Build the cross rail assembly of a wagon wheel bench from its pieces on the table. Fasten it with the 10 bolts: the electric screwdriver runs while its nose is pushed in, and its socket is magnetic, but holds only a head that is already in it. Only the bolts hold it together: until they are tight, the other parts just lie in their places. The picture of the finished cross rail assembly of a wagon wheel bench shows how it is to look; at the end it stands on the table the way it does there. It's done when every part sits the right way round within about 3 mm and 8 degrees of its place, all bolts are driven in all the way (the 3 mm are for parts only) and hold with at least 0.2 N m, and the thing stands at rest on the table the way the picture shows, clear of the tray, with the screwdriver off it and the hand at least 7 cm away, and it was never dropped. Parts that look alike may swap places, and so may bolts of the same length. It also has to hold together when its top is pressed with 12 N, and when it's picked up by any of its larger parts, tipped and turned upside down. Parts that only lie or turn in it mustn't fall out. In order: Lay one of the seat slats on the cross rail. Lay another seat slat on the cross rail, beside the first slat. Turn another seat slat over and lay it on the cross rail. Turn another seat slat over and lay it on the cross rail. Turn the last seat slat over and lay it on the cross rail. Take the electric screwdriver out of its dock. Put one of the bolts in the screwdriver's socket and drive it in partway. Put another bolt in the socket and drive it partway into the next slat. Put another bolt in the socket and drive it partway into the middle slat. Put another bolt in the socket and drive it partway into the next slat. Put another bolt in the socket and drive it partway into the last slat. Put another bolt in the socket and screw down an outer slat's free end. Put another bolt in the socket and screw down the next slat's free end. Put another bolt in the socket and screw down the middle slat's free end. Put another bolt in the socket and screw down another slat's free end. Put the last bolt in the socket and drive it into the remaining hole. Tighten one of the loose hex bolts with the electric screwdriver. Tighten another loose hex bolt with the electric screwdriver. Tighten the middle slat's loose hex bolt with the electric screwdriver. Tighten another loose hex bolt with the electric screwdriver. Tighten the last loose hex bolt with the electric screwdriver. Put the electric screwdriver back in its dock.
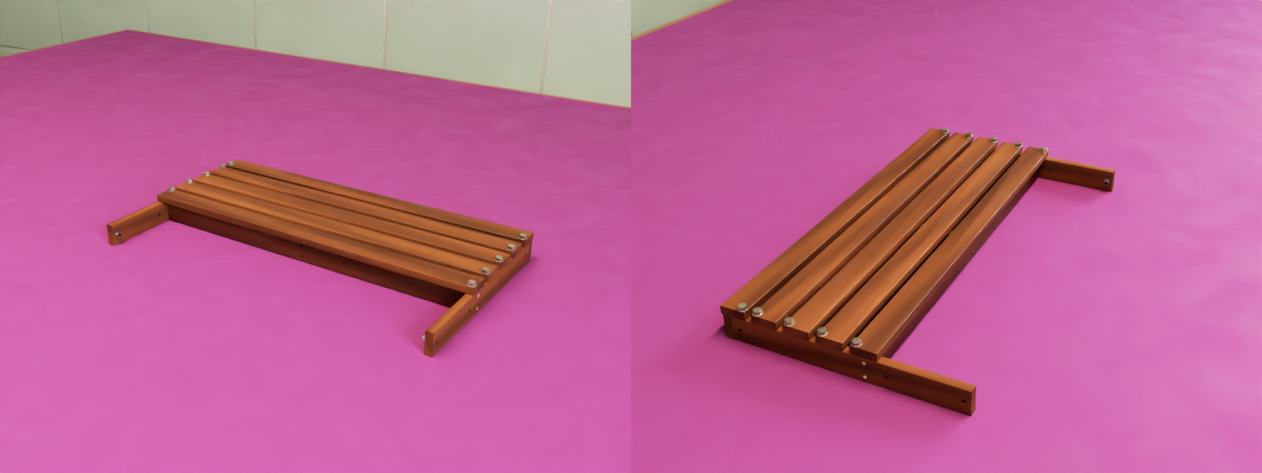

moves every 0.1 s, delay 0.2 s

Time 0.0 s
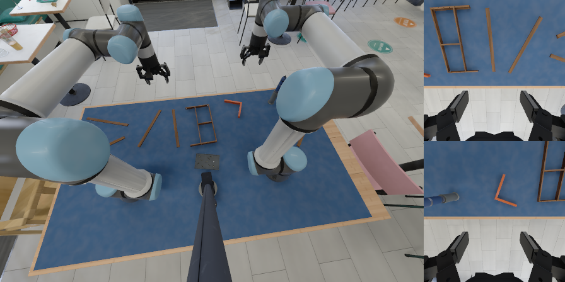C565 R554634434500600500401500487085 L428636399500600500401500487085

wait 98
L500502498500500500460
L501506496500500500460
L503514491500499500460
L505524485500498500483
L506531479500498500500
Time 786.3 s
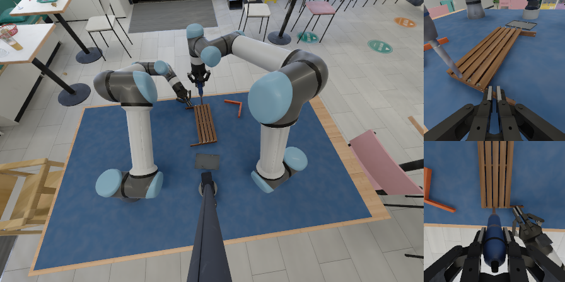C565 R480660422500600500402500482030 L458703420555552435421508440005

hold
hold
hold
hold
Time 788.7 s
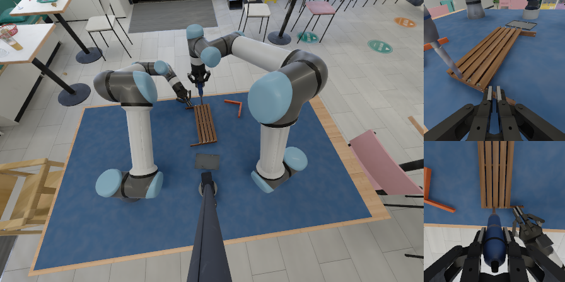C565 R480660422500600500402500482030 L458703420555552435421508440005

hold
hold
hold
hold
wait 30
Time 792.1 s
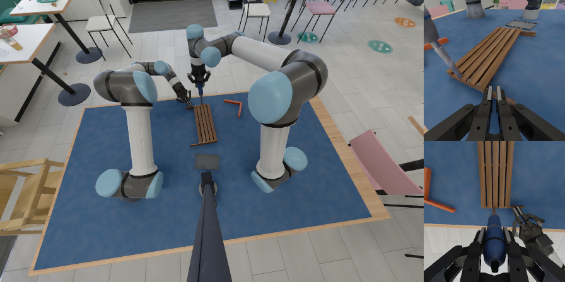C565 R480660422500600500402500482030 L458703420555552435421508440005

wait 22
R500503500
R500498500
R500492500
R497485499
R492479499
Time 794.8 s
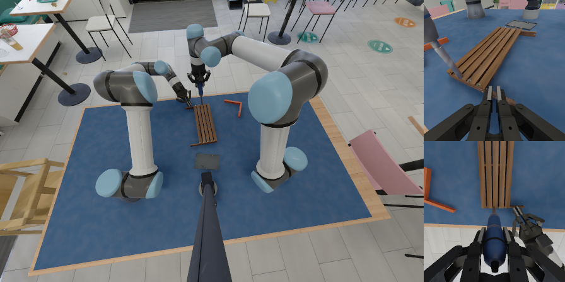C565 R480660422500600500402500482030 L458703420555552435421508440005

R480480497
R469484495 L499505501
R460485493 L496501504
R457484493 L491497508502500500504
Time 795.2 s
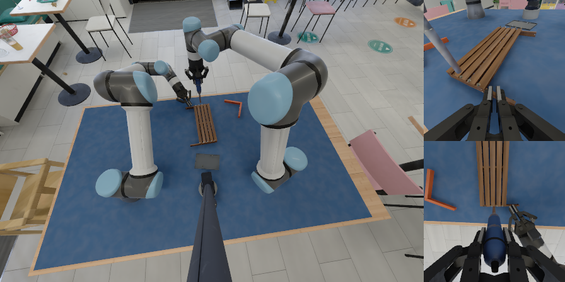C565 R474652421500600500402500482030 L458703420555552435421508440005

R462486494 L483491509505502498500
R471489495 L476486506507504497500
R481493496 L469489500510507495500
R489495498 L467495492512509494500
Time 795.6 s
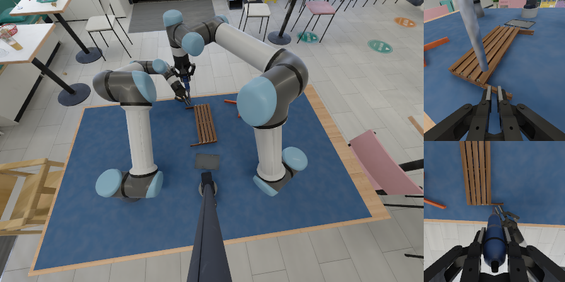C565 R457646418501600500402501482030 L453700423555554436420513442009

R494497499 L466498488513510493500
R498499500 L468499487514511493500
L467500486514511494500
L469500485514511494500
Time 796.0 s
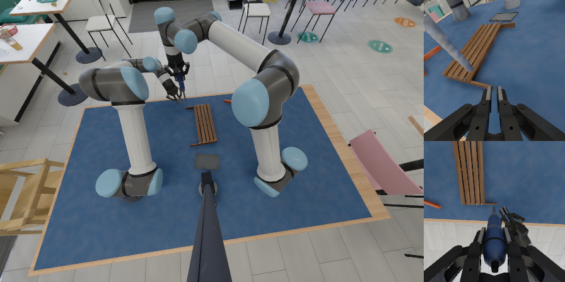C565 R452644417500600500402500482030 L438698419552560439415530457009

L472500484513512494500
L474499482513512495500
L479499480513512495500
L482499478513513495500
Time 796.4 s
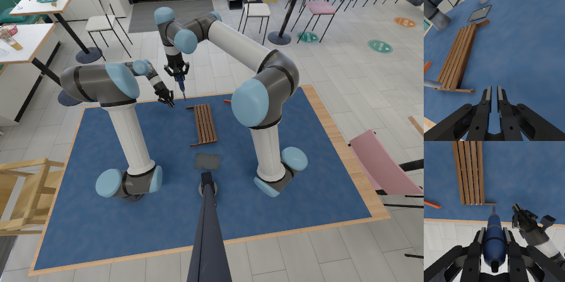C565 R453644417500600500402500482030 L425698413549566443413545479009

L487500476513514495500
L491500475512513495500
L494501473512513495500
L496500472512514496500
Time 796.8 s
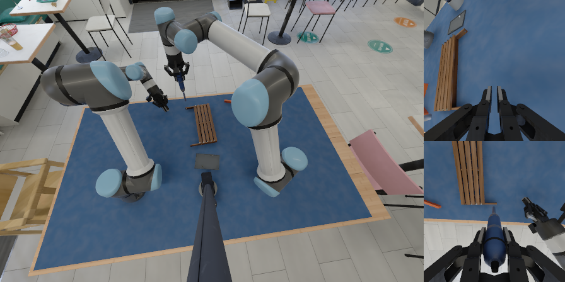C565 R453644417500600500402500482030 L418698403544573448416554506009

L500499471512514496500
L502499469512514496500
L505500468511514496500
L507500467511515496500
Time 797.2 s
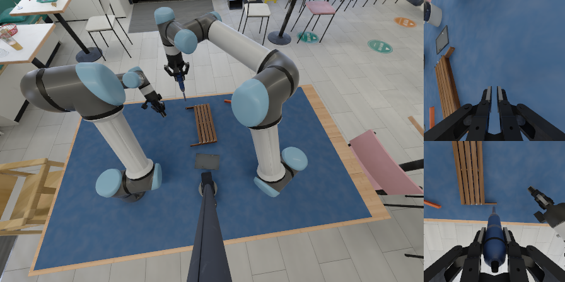C565 R453644417500600500402500482030 L417698390540579453425557532009

L509500467511515497500
L510499467511515497500
L511499468510515497500
L514499468510515497500
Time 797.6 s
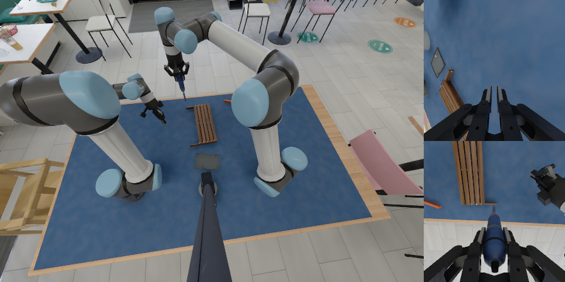C565 R453644417500600500402500482030 L421698376535584459438554557009

L515500469510515497500
L516499470510516498500
L517499471510516498500
L518499471510516498500
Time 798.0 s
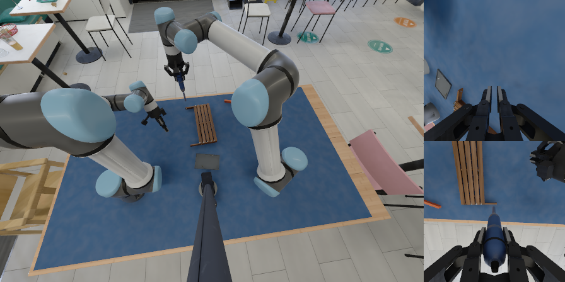C565 R453644417500600500402500482030 L427698362530589464456546577009

L519500472509516498500
L520500474508516499500
L522500474508516499500
L523499476508516499500
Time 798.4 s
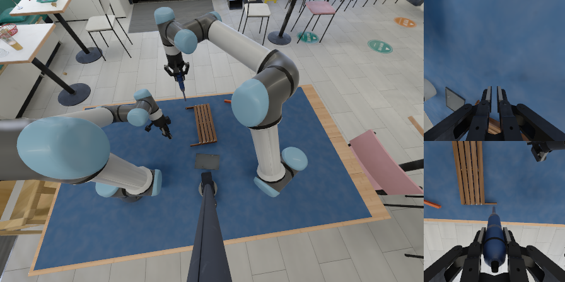C565 R453644417500600500402500482030 L435698349524593471478534591009

L524499476508516499500
L525499477508517499500
L527500477508517499500
L527500477507517499500
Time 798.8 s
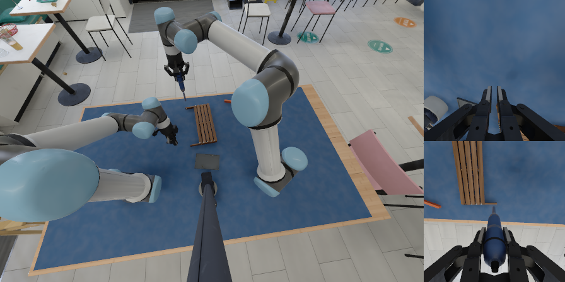C565 R453644417500600500402500482030 L445698338518596477502523597009

L527500477506517500500
L527500478507517500500
L528500478507517500500
L528500478506517500500
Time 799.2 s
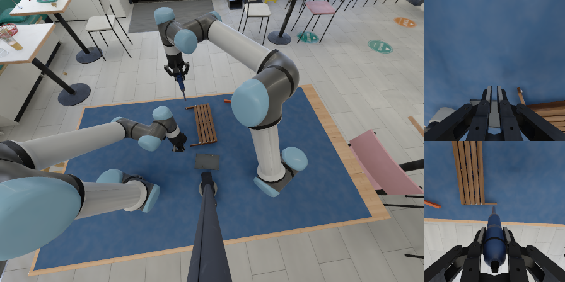C565 R453644417500600500402500482030 L457697328512598484528512595009

L528500478506517501500
L528500478505517501500
L528500477505518502500
L527500478505517502500
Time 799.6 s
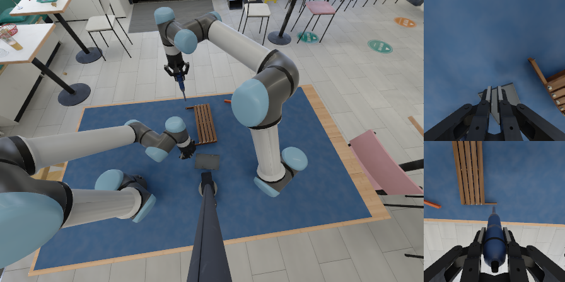C565 R453644417500600500402500482030 L469698319507599491552504585009

L526501479505517502500
L524504481504516502500
L520508485503512501500
L514511489502508501500
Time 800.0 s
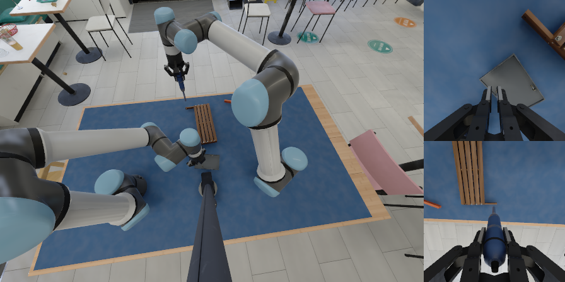C565 R453644417500600500402500482030 L481698309501600498573500569009

L508512494501505500500
L503511498500502500500
L500506499
hold
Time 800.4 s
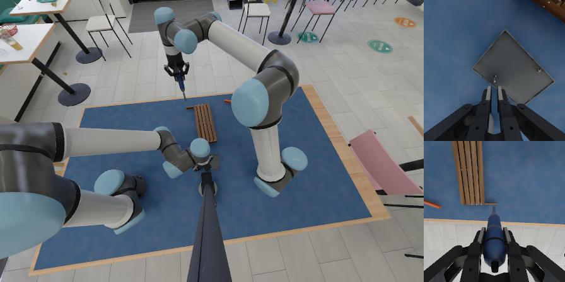C565 R453644417500600500402500482030 L486703305499600501580500560009

hold
hold
hold
hold
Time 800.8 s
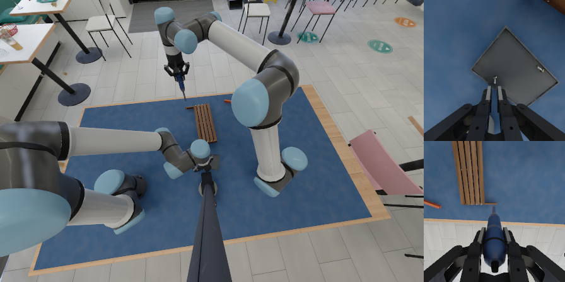C565 R453644417500600500402500482030 L486703305500600500580500560009

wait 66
L500500500500500500505
L499501502500501500500
L497502505500502500500
L494503508500503500500
L492504511500504500497
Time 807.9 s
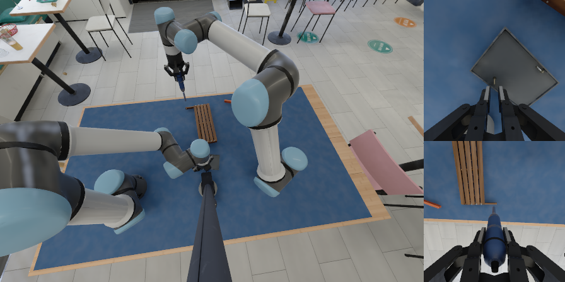C565 R453644417500600500402500482030 L486704306500600500581500559014

L492504511500504500500
L494503507500503500500
L497501504
hold
